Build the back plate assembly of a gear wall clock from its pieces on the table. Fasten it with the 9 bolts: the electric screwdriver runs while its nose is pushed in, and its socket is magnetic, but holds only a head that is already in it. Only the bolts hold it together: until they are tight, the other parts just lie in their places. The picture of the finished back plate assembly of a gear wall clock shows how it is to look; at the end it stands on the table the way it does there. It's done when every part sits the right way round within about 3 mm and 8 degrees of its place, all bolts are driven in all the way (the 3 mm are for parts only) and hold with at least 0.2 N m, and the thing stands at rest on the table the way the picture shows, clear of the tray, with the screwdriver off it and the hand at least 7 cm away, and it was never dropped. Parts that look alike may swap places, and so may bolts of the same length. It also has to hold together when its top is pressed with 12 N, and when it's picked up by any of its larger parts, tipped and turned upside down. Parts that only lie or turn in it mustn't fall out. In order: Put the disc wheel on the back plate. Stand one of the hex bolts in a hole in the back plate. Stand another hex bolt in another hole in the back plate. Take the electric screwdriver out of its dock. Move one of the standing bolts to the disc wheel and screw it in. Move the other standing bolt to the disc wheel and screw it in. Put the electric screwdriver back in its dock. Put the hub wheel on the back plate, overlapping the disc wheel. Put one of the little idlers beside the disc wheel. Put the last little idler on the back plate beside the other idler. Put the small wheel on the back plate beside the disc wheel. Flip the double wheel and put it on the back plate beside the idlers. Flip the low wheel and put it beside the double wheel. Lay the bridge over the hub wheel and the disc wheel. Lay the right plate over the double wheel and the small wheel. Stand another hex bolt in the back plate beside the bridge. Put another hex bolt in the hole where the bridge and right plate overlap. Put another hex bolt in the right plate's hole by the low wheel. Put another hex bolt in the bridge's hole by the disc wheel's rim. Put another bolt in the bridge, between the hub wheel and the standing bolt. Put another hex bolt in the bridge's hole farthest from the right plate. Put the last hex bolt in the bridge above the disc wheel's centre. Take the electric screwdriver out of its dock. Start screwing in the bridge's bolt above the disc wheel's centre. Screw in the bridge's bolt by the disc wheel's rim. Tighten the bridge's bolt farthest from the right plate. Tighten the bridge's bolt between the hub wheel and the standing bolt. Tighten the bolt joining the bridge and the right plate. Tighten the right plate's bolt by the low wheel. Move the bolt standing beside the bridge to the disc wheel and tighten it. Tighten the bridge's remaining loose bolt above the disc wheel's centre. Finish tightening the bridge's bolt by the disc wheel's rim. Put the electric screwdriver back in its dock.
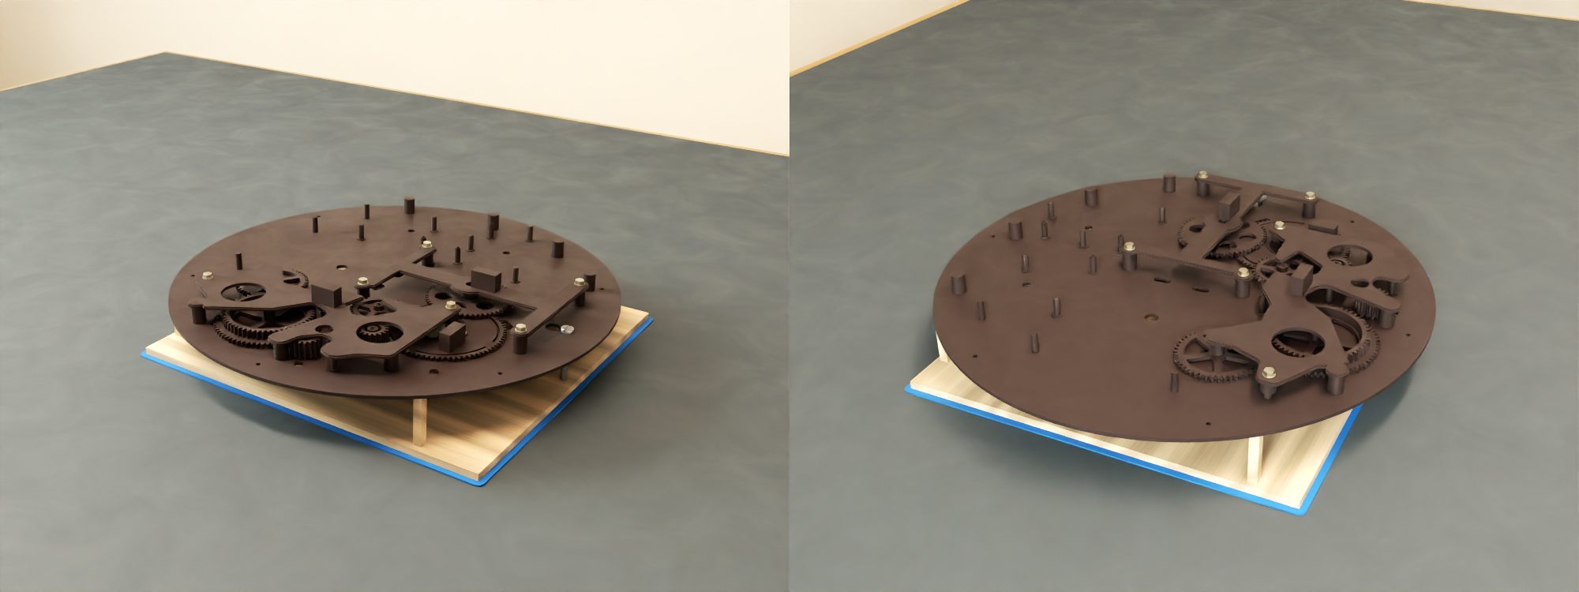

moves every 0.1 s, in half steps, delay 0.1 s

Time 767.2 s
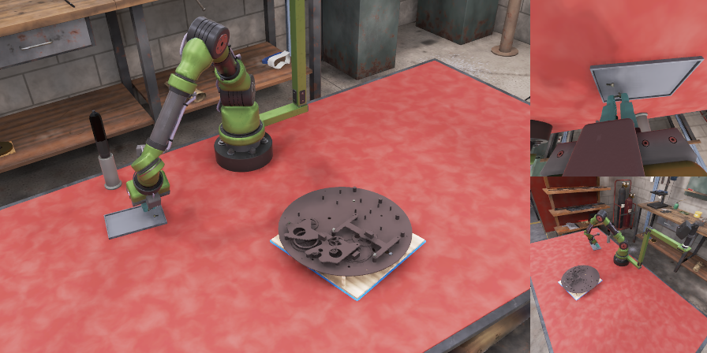C537 R410724525482586547406500465011e459619534

R501500497500574500500
R500500496500574500500
R499500494500574500500
R497502495500574500500
R496502493500576500500
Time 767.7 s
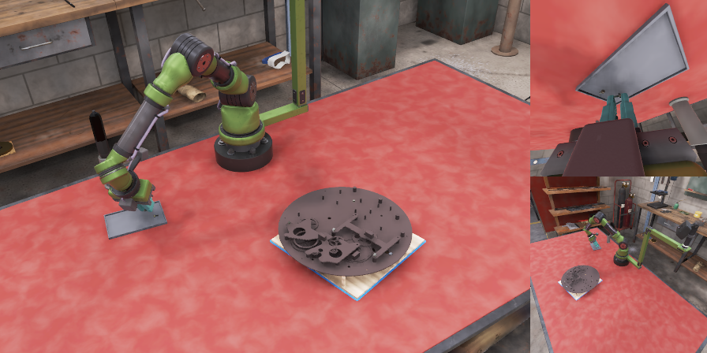C537 R410724524517587547406499534011e449626531

R496500490500576500500
R495500489500574500500
R494502490500574500500
R494500490500572500500e490512495
R493500488498568501500
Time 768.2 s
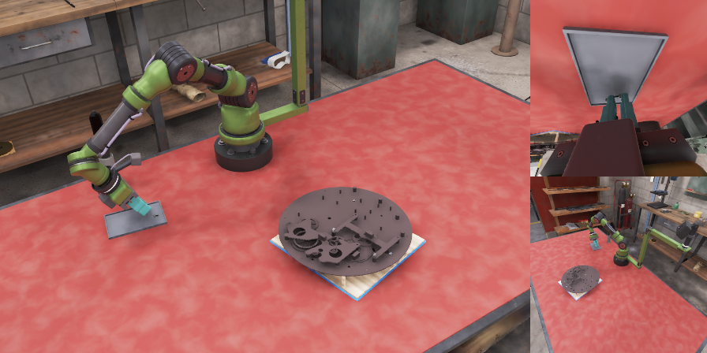C537 R409725521544586525452499588011e442630531

R493500488498556501500
R493500493500542500500
R497502495500528500500e501504497
R499506498
R500508500500502500500
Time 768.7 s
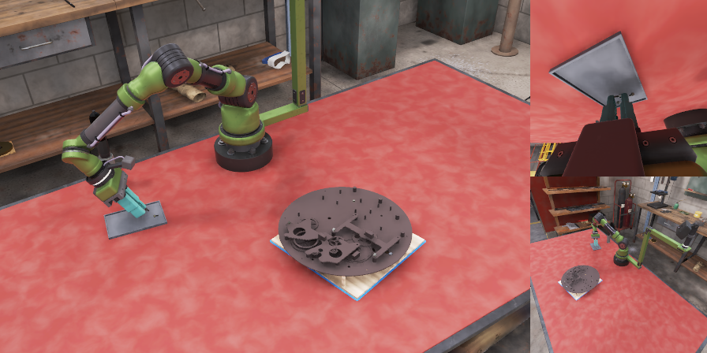C537 R407725519550587504492500600011e441630530

hold
hold
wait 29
R502502499
R501504497
R501504497499500498500
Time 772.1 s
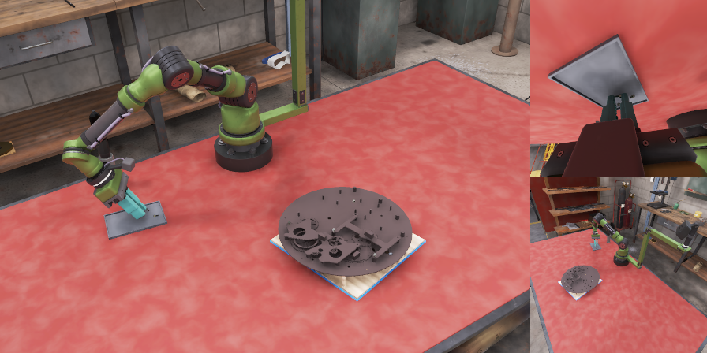C537 R407726519550587504492500600011e441631530

R502502499
R502502499
hold
hold
hold
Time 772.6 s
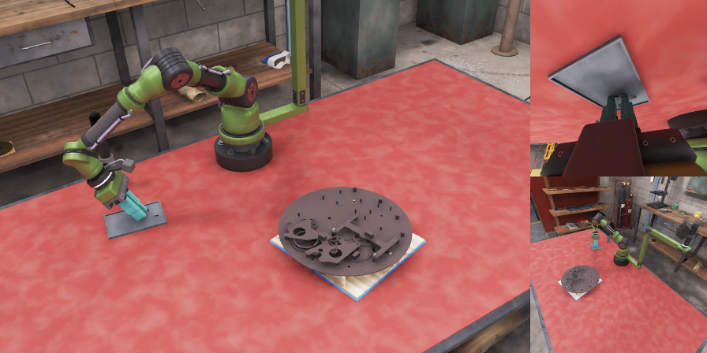C537 R408727519550586504492500600011e440631530

R500500500500500500515
R500500500500500500508
hold
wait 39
R500494500500502500503
R500486500500504500500
